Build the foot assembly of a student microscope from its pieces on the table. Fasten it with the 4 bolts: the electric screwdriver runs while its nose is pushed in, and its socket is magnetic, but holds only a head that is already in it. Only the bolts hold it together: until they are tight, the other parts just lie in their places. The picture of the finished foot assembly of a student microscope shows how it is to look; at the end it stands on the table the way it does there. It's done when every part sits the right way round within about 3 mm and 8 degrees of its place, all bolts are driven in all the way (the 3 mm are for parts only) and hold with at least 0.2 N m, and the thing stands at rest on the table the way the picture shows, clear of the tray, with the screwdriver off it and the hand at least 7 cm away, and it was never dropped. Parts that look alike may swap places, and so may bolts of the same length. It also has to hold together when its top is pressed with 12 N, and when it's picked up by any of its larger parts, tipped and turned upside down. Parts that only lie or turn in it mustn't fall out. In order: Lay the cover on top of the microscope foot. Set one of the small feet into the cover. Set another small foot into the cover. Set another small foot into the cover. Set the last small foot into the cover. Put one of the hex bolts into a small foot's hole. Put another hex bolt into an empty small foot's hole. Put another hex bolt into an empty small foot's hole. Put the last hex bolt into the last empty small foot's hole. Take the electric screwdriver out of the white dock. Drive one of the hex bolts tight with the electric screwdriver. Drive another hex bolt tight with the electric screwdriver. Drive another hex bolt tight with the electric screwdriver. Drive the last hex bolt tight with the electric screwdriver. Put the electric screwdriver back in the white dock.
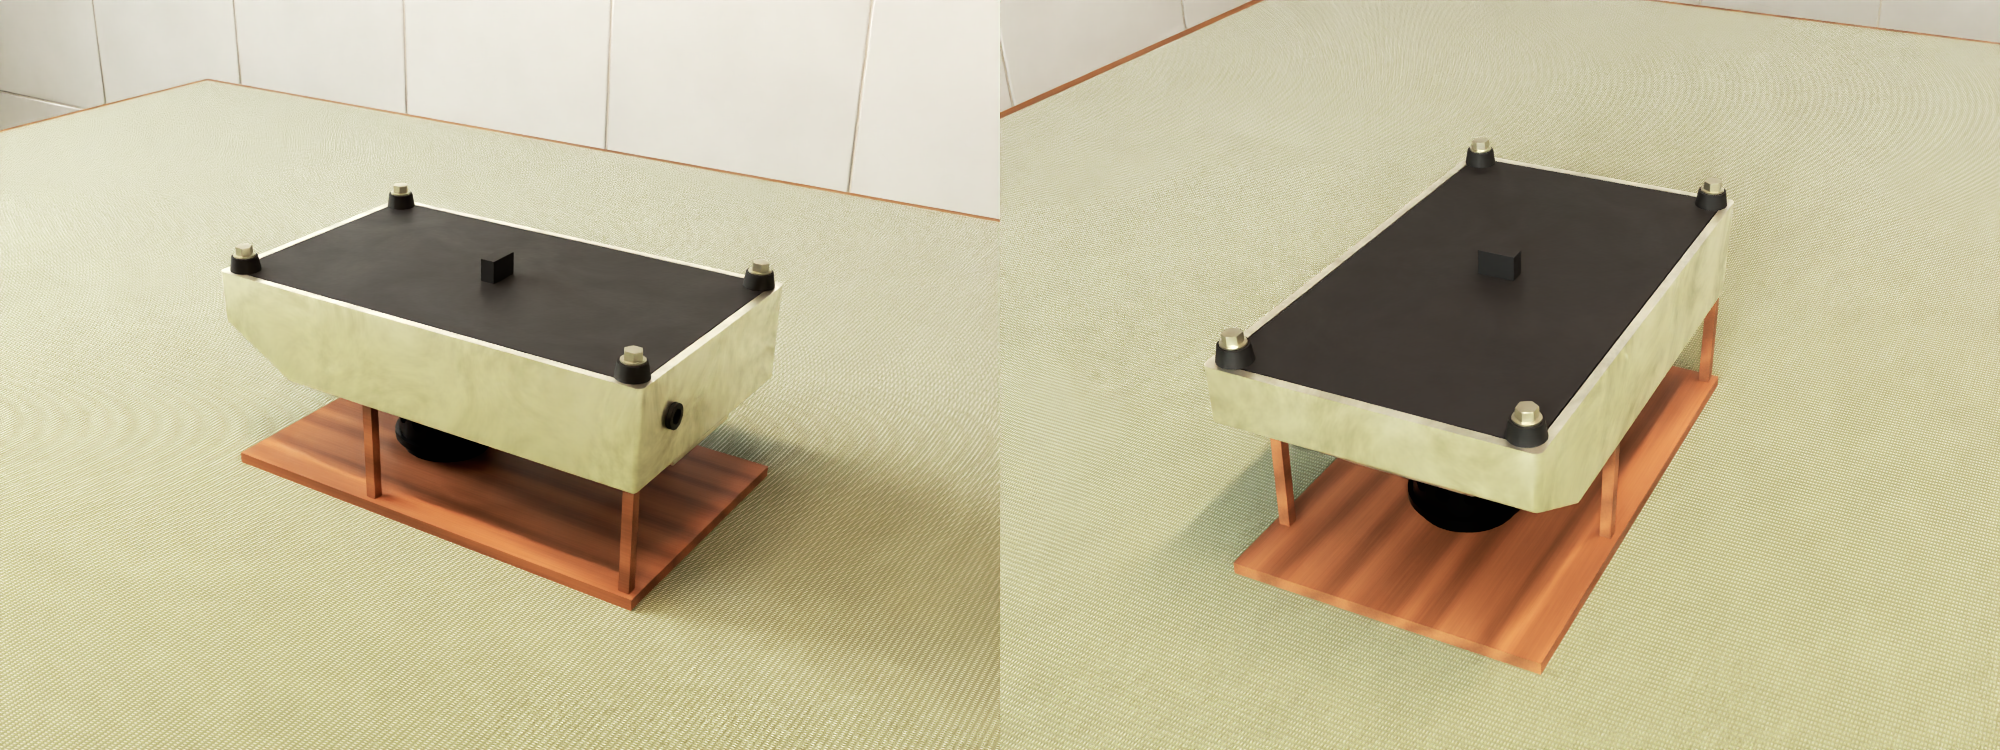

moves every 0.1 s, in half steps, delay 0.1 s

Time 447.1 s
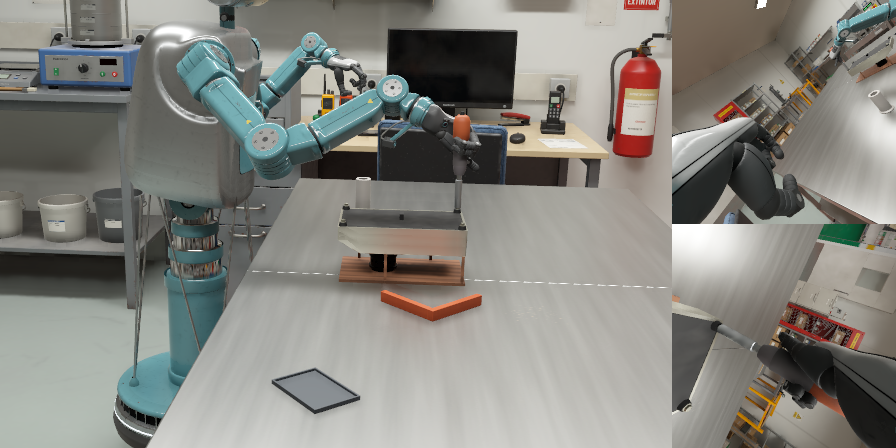C516 R569589674534543417590511542000t565597579i521531572m506530568e467590692 L517585903533590473430543557015t517475606i517432608m507456574e436600923

hold
hold
hold
hold
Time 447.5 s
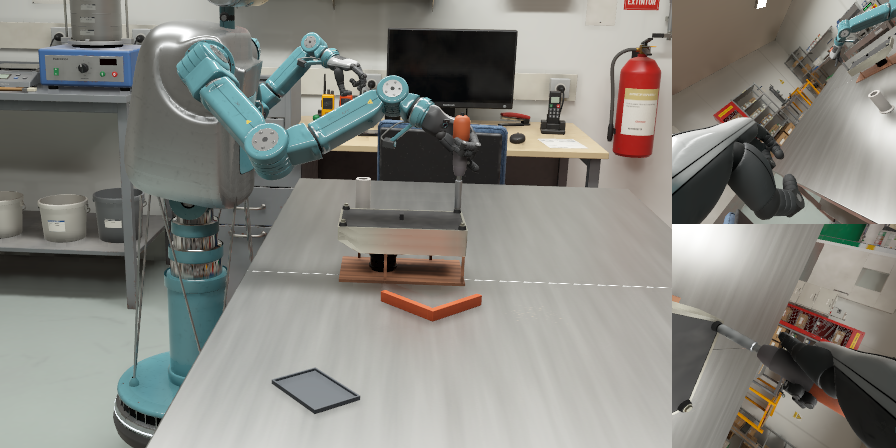C516 R569589674534544417590511542000t565597579i521531572m506530568e467590692 L517585903533590473430543557015t517475606i517432608m507456574e436600923

hold
hold
R500508503
R498508501
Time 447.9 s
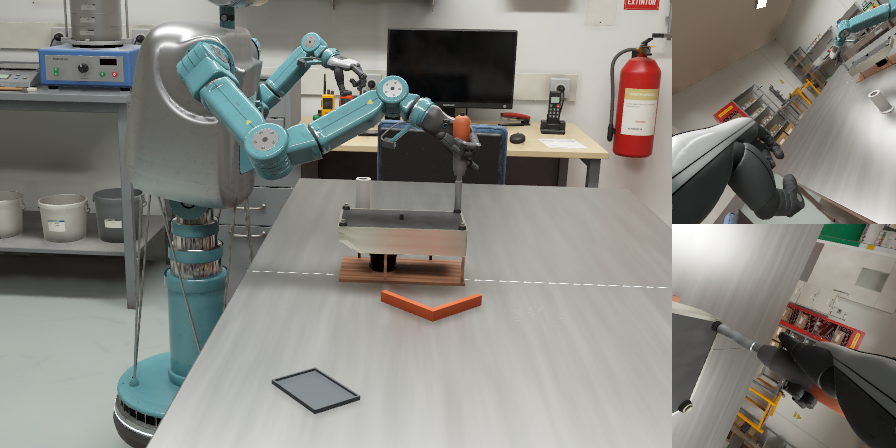C516 R569589674534544417590511542000t565597579i521531572m506530568e467590692 L517585903533590473430543557015t517475606i517432608m507456574e436600923

R498510501
hold
hold
hold
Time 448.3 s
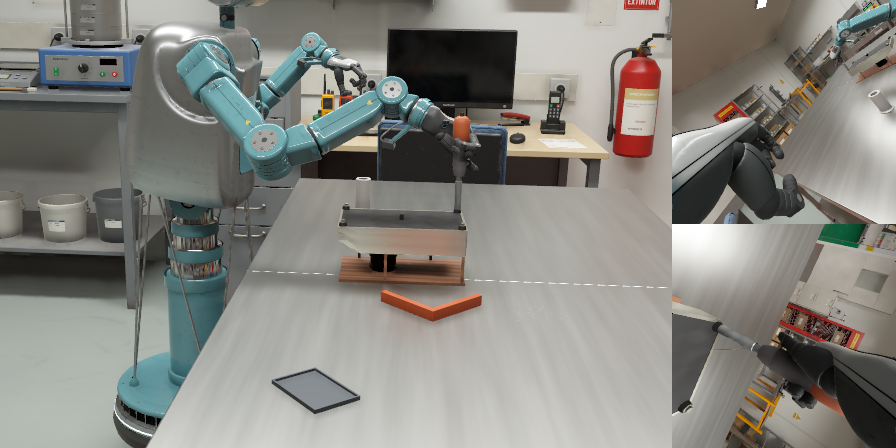C516 R569589674534543417590511543000t565596579i521531572m506530568e466591692 L517585903533590473430543557015t517475606i517432608m507456574e436600923

hold
hold
hold
hold
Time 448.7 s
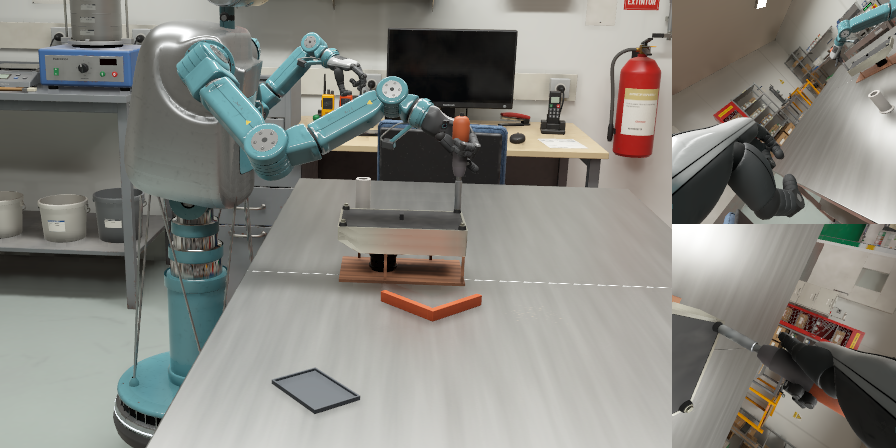C516 R569589674534543417590511542000t565597579i521531572m506530568e466591692 L517585903533590473430543557015t517475606i517432608m507456574e436600923

hold
R500510500
hold
hold
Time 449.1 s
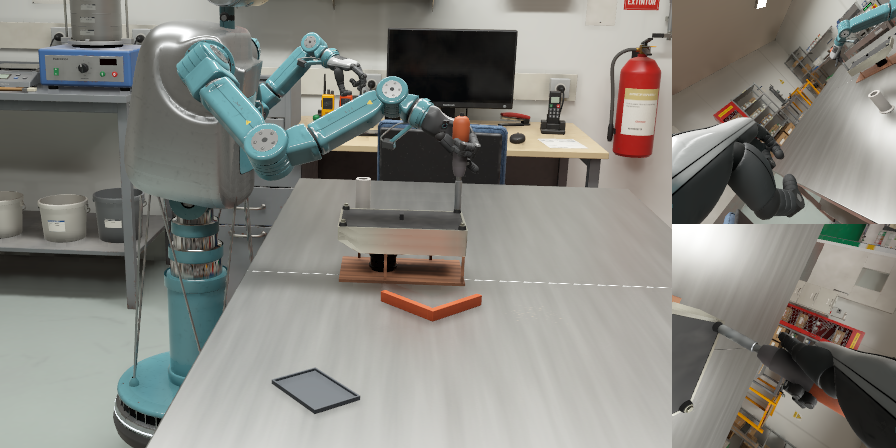C516 R569589674534543417590511542000t565597579i521531572m506530568e466591692 L517585903533590473430543557015t517475606i517432608m507456574e436600923

hold
hold
hold
hold
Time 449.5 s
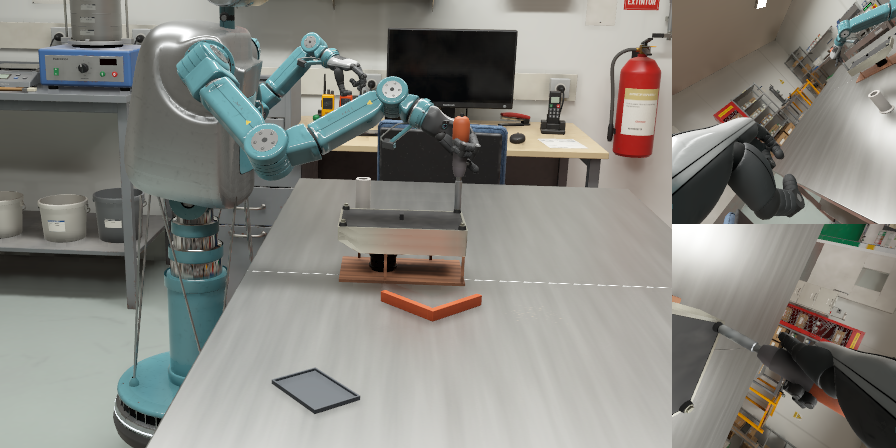C516 R569590674534544417590511542000t565597579i521531572m506530568e466591692 L517585903533590473430543557015t517475606i517432608m507456574e436600923

hold
hold
hold
hold
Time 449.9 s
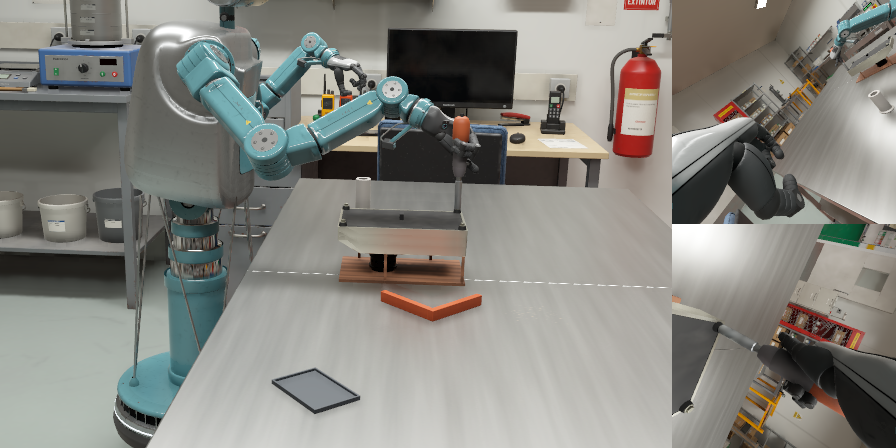C516 R569590674534544417590511542000t565597579i521531572m506530568e466591692 L517585903533590473430543557015t517475606i517432608m507456574e436600923

hold
hold
hold
hold
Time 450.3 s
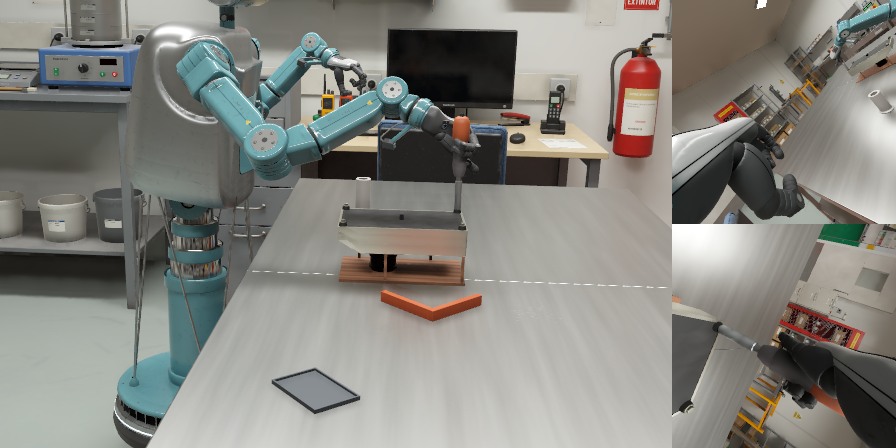C516 R569590674534544417590511542000t565597579i521531572m506530568e466591692 L517585903533590473430543557015t517475606i517432608m507456574e436600923

hold
hold
hold
hold
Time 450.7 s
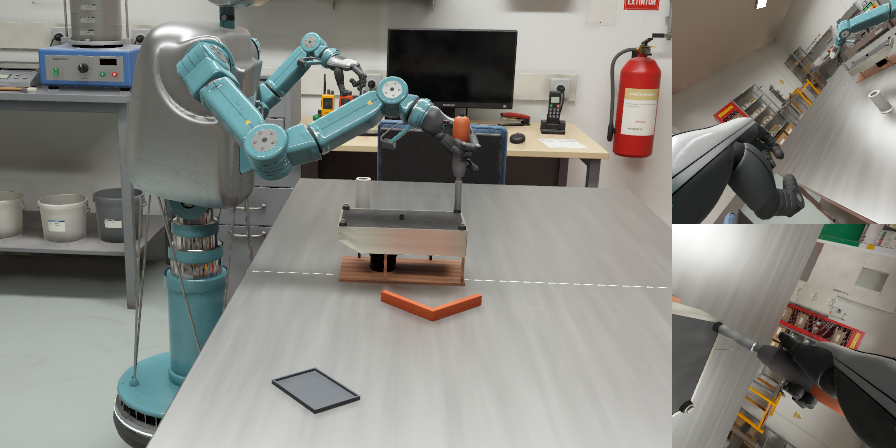C516 R569590674534544417590511542000t565597579i521531572m506530568e466591692 L517585903533590473430543557015t517475606i517432608m507456574e436600923

hold
hold
hold
hold
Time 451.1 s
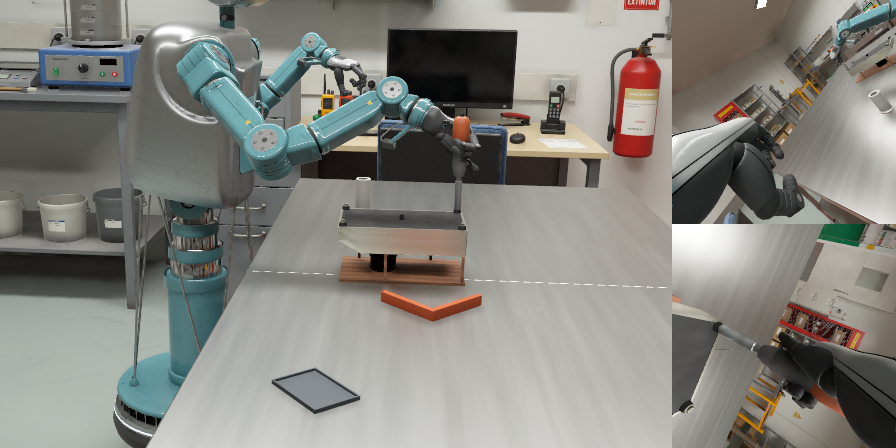C516 R569590674534544417590511542000t565597579i521531572m506530568e466591692 L517585903533590473430543557015t517475606i517432608m507456574e436600923

hold
hold
hold
hold
